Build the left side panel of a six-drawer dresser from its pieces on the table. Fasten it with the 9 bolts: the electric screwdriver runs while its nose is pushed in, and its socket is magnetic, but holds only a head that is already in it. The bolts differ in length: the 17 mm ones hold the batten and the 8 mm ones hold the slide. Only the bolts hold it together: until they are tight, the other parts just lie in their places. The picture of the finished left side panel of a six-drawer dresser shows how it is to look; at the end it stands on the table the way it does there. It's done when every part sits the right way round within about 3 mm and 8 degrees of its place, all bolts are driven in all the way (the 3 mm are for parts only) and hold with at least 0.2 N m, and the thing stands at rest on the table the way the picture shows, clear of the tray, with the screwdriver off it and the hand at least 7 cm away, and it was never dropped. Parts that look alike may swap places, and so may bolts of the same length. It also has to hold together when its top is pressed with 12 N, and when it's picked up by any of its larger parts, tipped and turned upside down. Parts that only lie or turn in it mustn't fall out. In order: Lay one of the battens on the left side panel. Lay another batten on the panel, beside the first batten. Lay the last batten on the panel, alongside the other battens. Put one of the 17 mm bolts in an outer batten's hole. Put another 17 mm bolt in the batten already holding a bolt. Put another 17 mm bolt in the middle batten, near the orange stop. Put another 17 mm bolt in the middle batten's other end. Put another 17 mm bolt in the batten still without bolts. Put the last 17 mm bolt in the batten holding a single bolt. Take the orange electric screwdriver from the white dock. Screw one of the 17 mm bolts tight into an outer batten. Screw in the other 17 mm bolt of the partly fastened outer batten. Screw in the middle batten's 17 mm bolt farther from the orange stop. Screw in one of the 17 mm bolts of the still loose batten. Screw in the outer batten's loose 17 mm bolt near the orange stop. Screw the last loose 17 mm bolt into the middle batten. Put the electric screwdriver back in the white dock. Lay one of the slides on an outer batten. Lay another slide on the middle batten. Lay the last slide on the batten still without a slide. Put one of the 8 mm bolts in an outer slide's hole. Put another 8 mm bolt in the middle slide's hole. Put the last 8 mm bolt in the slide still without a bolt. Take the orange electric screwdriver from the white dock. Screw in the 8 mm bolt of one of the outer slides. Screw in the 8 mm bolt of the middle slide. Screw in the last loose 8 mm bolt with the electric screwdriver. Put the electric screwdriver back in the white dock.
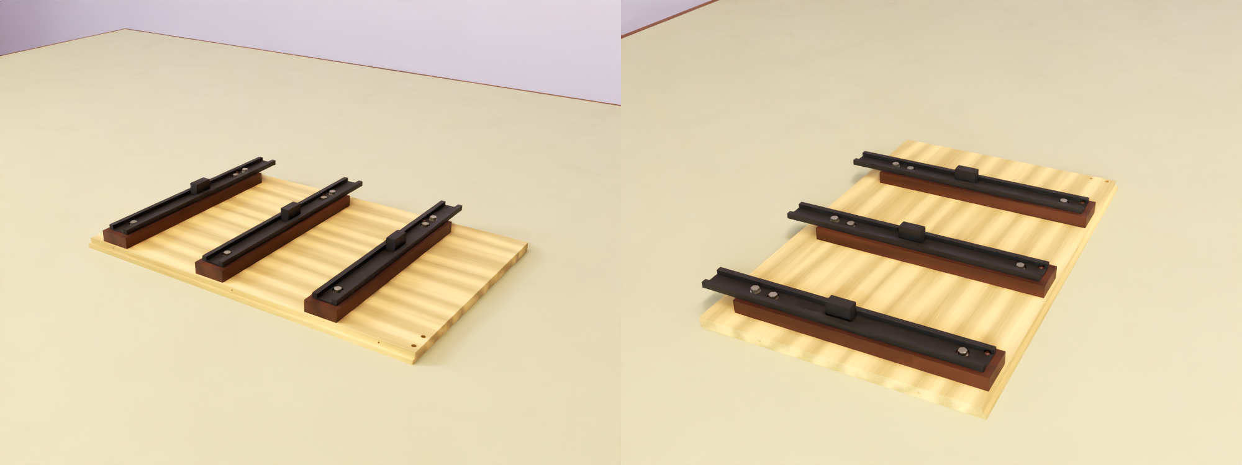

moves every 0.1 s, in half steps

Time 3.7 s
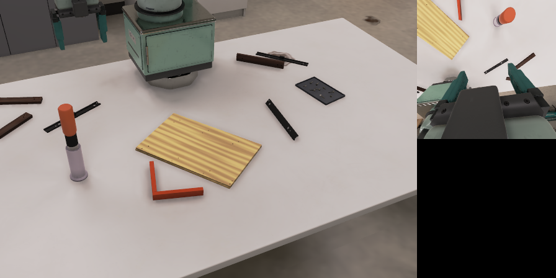C539 R426640512500600500409500458094e453542579

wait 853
R498500501500500500460
R492504502500502500460
R483510503500506500460
R468518504500512500460
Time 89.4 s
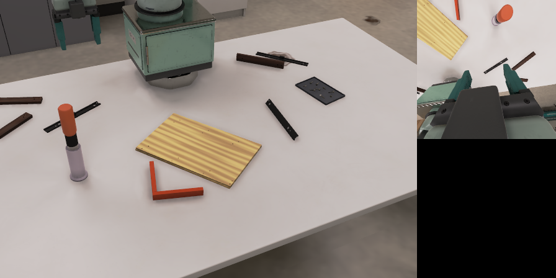C539 R424641513500600500408500461067e452542579

R454526507500518500474
R440538511500524500500
R424548512500528500500
R418558513500528500500
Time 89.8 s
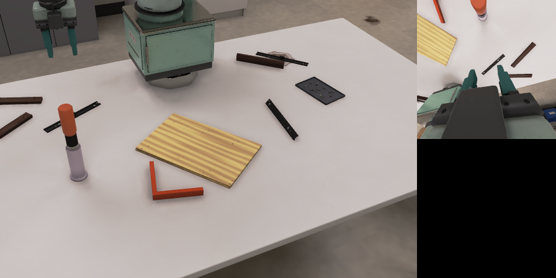C539 R410650515500600500402500478048e446545574

R416560514500528500500
R415562513500530500500
R416564510500530500500
R422562507499528503500
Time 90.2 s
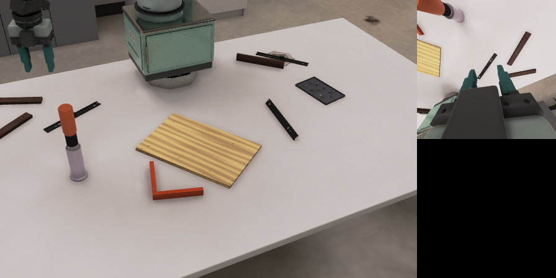C539 R392663517501600500400501500048e436553566

R421566510499528503500
R423566510500526500500
R427566513500526500500
R425566514498526501500
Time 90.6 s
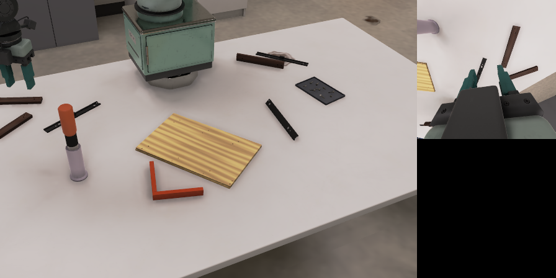C539 R376678520500600500402500520048e424564559

R424568515498528501500
R426570516500528500500
R430572514500526500500
R433572512501522502500
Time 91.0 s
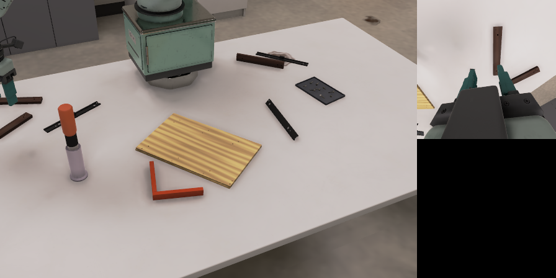C539 R360693523501600500408501539048e412578555

R441568510499520503500
R452558508498516501500
R464546506500512500500
R479534503500508500500
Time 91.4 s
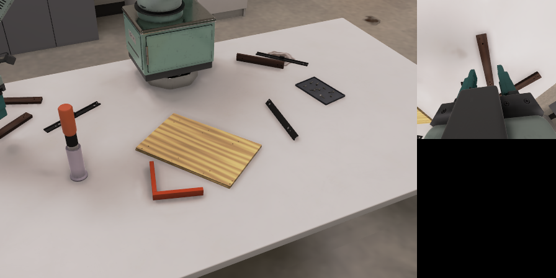C539 R350705524501600500413500549048e404591554

R490522499
hold
R500504500
R500500500
hold
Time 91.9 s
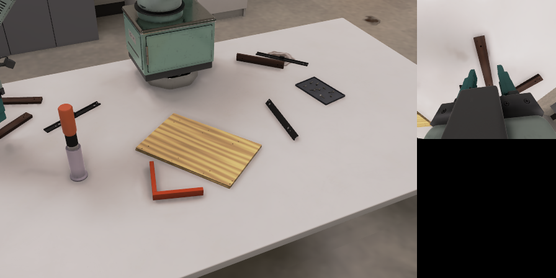C539 R350707524500600500413500549048e402593554

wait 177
R501502502
R504510503
R507520508
R511532512
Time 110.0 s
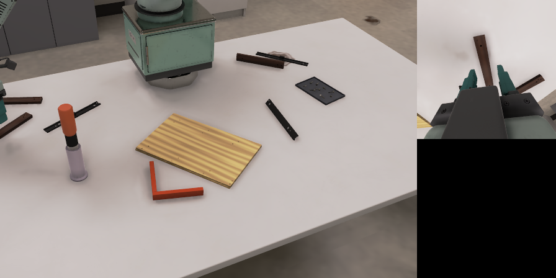C539 R350709525500600500413500549048e402594554

R514538513
R514542513
R511540512
R506534506
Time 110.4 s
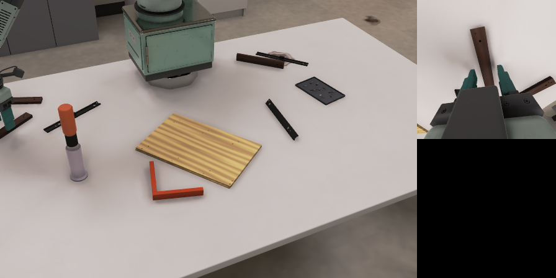C539 R353717528500600500413500549048e401597553

R504524503
R503518501
R500510500
R499506498
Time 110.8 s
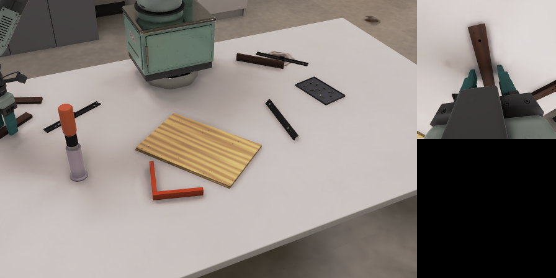C539 R354721528500600500413500549048e400600553

hold
hold
R500500500500500500460
R500500500500500500460
R500500500500500500460
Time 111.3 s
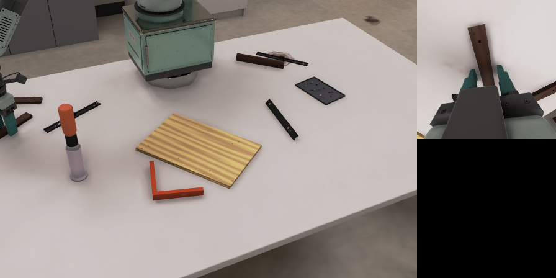C539 R353722528500600500413500549040e400601553

R500500500500500500460
hold
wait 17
R500498500
R500492500
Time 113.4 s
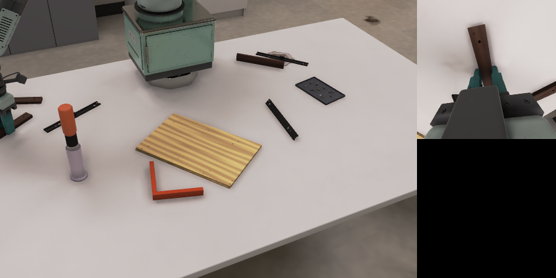C539 R354722528500600500413500549026e400601553

R503482501
R506474499
R517468497
R533464498
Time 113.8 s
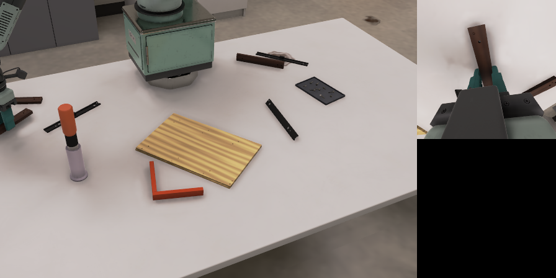C539 R355717528500600500413500549026e402596553

R551462497
R573468496
R588474494
R598480491
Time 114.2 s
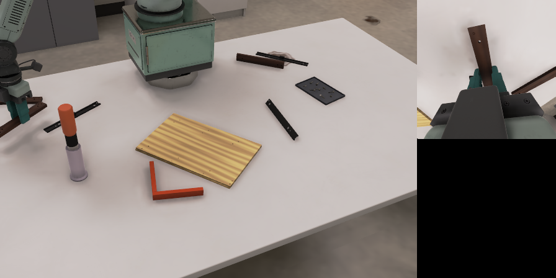C539 R370710527500600500413500549026e410585552

R604484490
R605488492
R605490492
R605490492
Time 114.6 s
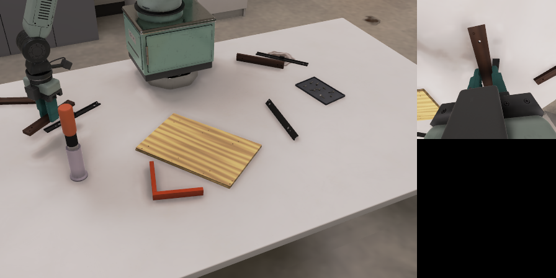C539 R392707525500600500413500549026e422576549

R606492489
R606494489
R607494486
R602496487
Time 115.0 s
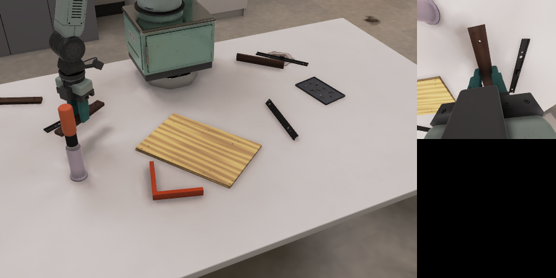C539 R415705523500600500413500549026e436571545

R601498485
R604500481
R605500479
R606498478
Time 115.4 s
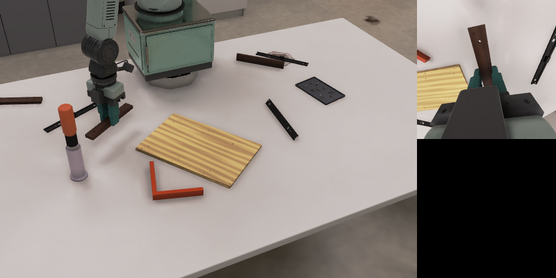C539 R438705519500600500413500549026e452569541

R604498481
R604500486
R606504489
R605506496
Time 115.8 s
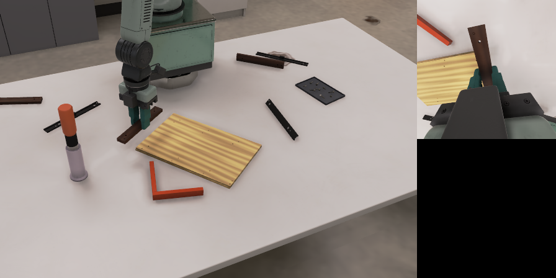C539 R460705516500600500413500549026e469569540

R610510501
R609512506
R604516506
R590520505
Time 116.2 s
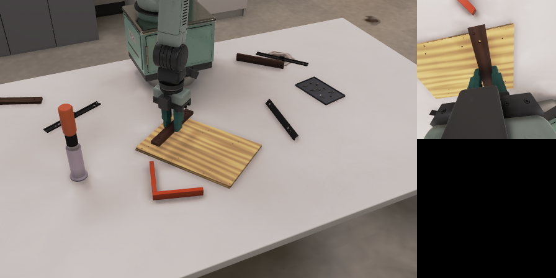C539 R483708517500600500413500549026e487572542

R575520504
R553516505
R534514504
R514512501
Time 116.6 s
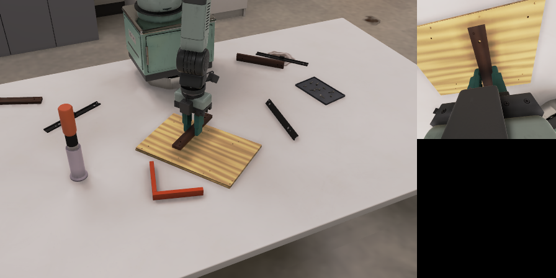C539 R495712518500600500413500549026e497575543

R504508500
hold
hold
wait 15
R499500498
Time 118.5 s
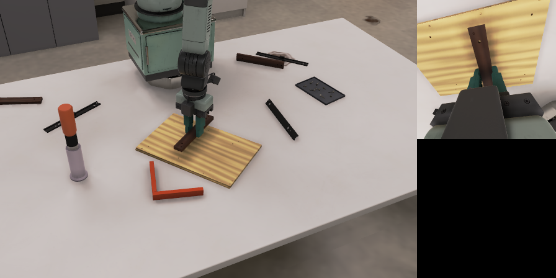C539 R496713518500600500413500549026e497576542

R498502497
R496506493
R495510487
R493514483
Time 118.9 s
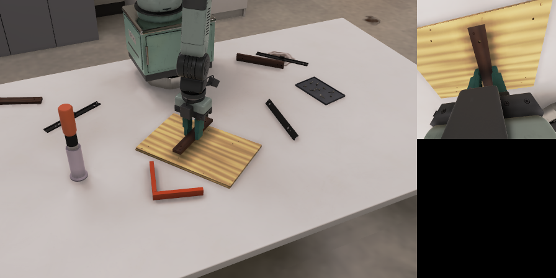C539 R495714516500600500413500549026e496577541

R491518484
R491516484500498500500
R493514488
R496512493
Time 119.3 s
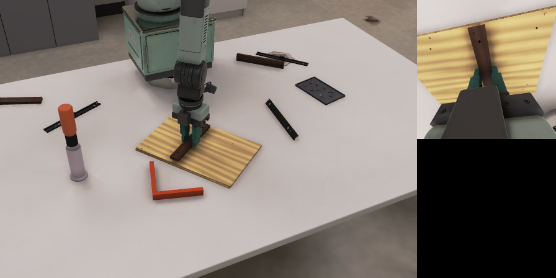C539 R493718513500600500413500548026e495581538

R500510496
R500508500
R500508500
R500506500
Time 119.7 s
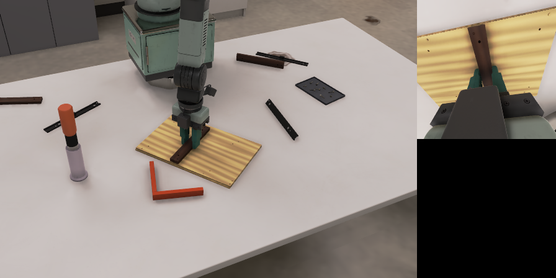C539 R493720513500600500413500549026e495583537

R500504500
hold
hold
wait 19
R502500499
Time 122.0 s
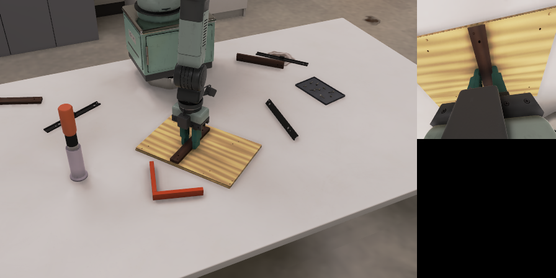C539 R493720513500600500413500549026e495583537

R502500499500500500515
R502500499500500500514
hold
hold
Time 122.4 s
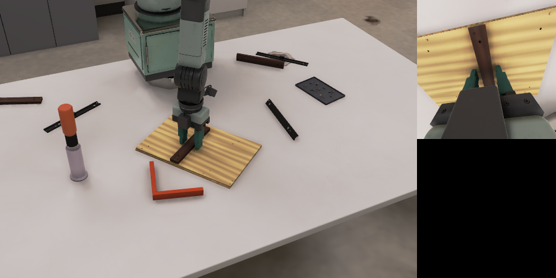C539 R494720513500600500413500549040e495583537

hold
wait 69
R498496501
R498490501
R498482501
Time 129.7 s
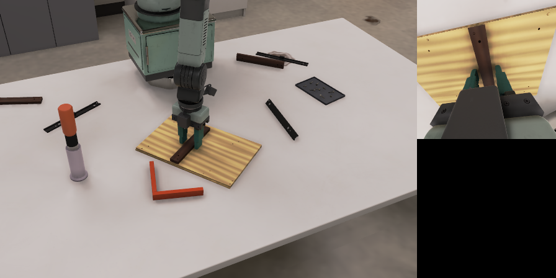C539 R493719513500600500413500549040e495582537

R497476502500498500500
R488468502500494500500
R475462505500488500508
R455462509500482500500
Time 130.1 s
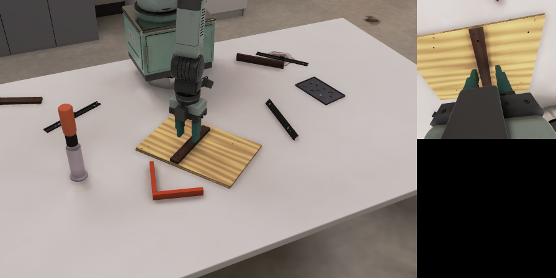C539 R491712513500600500411500545040e493576540

R438468512500476500500
R423476510500470500500
R415480508500464500500
R412484506500464500500
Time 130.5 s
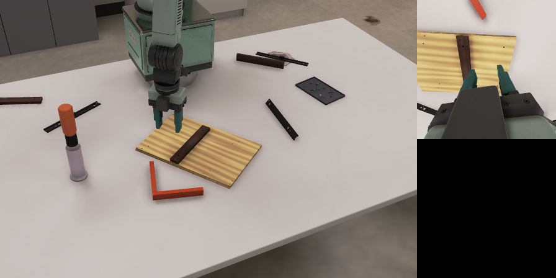C539 R475706515501600500403501524048e479570541

R405486507501462502500
R403488506501462502500
R404490508500464500500
R400490514500464500500
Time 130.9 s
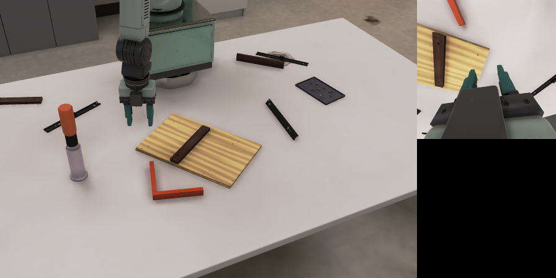C539 R455704517500600500400500496048e461567542

R403492519500464500500
R403494524500464500500
R400494530500464500500
R404494537500464500500
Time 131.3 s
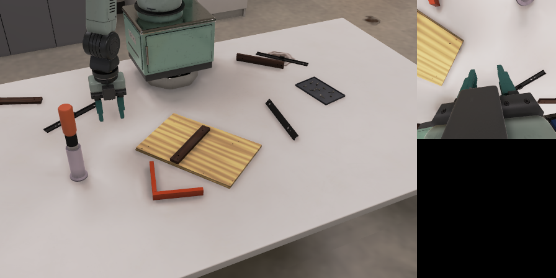C539 R434702522500600500405500470048e442566547

R403496544501464502500
R411496549501466502500
R411496554500464500500
R415498554500464500500
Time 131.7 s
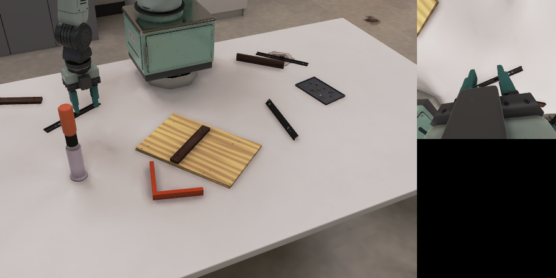C539 R414701532500600500416500445048e426565556

R418498555500464500500
R420498558500462500500e444502552
R424498556500464500500
R423500552500464500500
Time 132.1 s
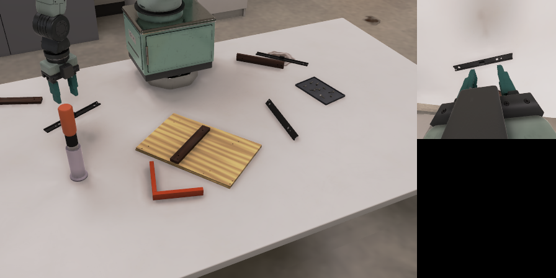C539 R396701544500600500434500425048e413566568

R423500547500464500500
R420500542500462500500
R418500538499464503500
R416500538499464503500
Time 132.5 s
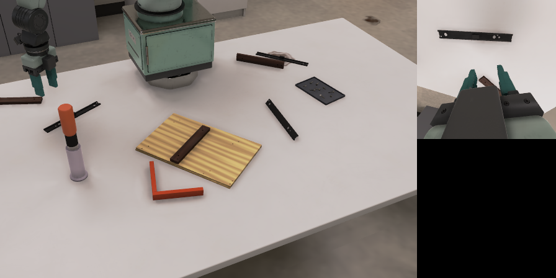C539 R379701553500600500457500409048e402568581

R413502537500462500500
R409504534500462500500
R409508530500464500500
R414512527500466500500
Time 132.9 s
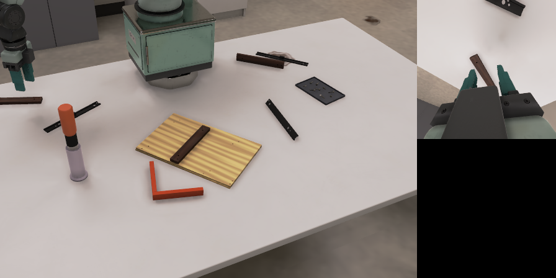C539 R360702560500600500484500401048e392575593

R422514528500468500500
R437514523500474500500
R451516518500480500500
R469516510499486503500
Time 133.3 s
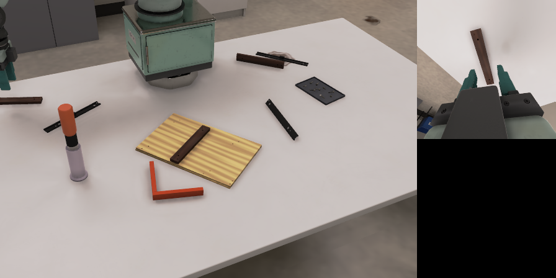C539 R346705565501600500504500400048e385584601

R483512507499492503500
R494506501
R498502501
hold
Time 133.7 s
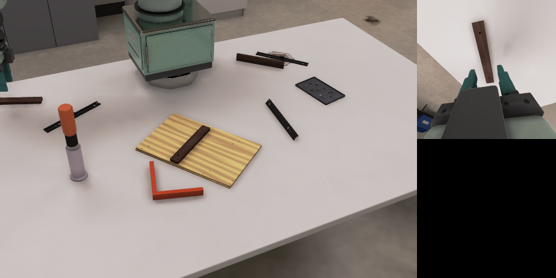C539 R344706566500600500508500400048e384586602

R500500500
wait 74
R500502500
R501506502
R504514503
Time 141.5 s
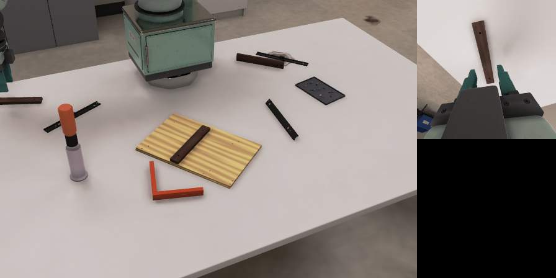C539 R344707566499600500508500400048e384586602

R507526501
R509538500
R508542502
R505542502
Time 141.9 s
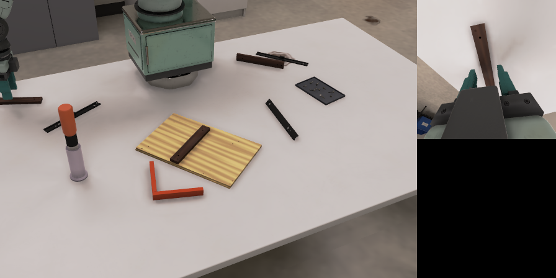C539 R346715567500600500508500400048e382590600

R504536503
R502528499
R502518499
R500512500
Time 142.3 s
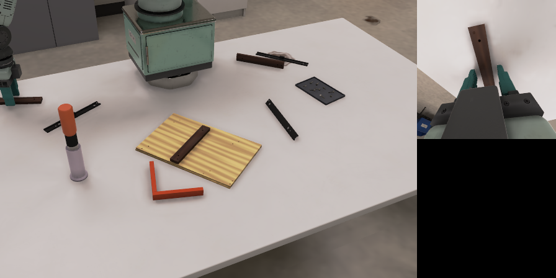C539 R346721567500600500508500400048e380595598

R500508500
R500506500
hold
R500500500
R500500500500500500460
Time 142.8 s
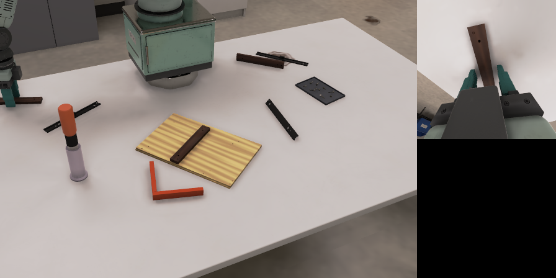C539 R346722566499600500508500400048e380596598

R500500500500500500460
R500500500500500500460
R500498500500500500460
R500500500500500500469
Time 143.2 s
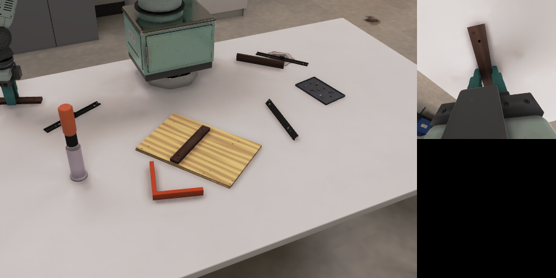C539 R346721566499600500508500400026e380595598

hold
R500500500
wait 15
R500496500
R500492500
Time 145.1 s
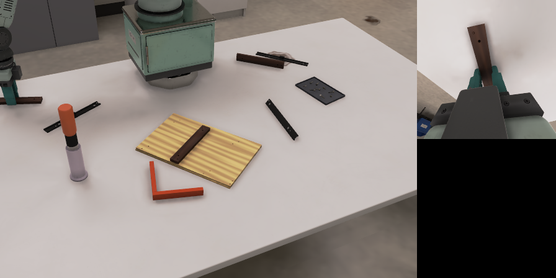C539 R346721566499600500508500400026e380595598

R502482499
R506474499500502500500
R519468497500510500500
R535464492500518500500
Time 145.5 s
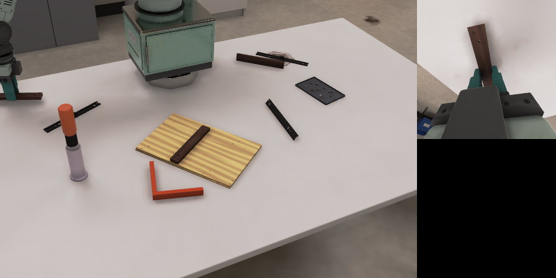C539 R348716566499600500505500400026e382590598

R554464486502526499500
R572466478501534497500
R587472472499542498500
R595480473500546500500
